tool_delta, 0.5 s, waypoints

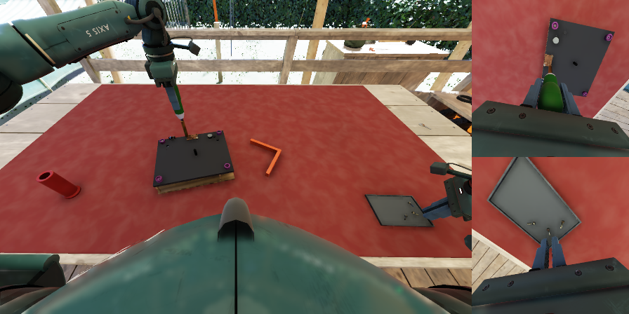R 549 441 163, 0 100 0, 54 0 84, 8. L -184 263 444, 1 100 -1, 17 -1 -98, 35. Base. Head 0 50. Camera 475, 0 77 64, 100 0 0

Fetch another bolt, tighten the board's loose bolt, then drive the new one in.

R500500500500500500501 L498501504500500500466 B500500500 E500500
